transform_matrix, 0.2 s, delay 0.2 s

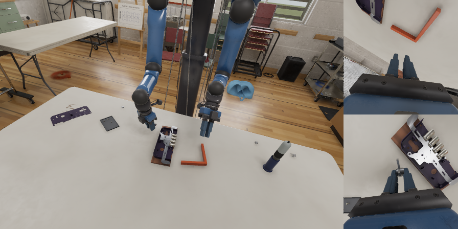R 456 -97 75, -19 15 -97, 43 90 6, 20. L 491 194 162, 64 1 -77, -37 88 -30, 17. Base. Camera 1075 158 724, -75 -17 -64, -29 95 8
right matrix: -0.884 0.426 -0.193 0.456 0.402 0.903 0.153 -0.097 0.240 0.058 -0.969 0.075; gripper: 0.020
left matrix: -0.668 -0.374 0.643 0.491 -0.479 0.878 0.013 0.194 -0.569 -0.299 -0.766 0.162; gripper: 0.017
base: 0.000 0.000 0.000

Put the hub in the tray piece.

right matrix: -0.712 0.627 -0.315 0.461 0.570 0.779 0.262 -0.050 0.410 0.007 -0.912 0.085; gripper: 0.014
left matrix: -0.421 -0.426 0.801 0.462 -0.612 0.785 0.095 0.159 -0.669 -0.450 -0.591 0.154
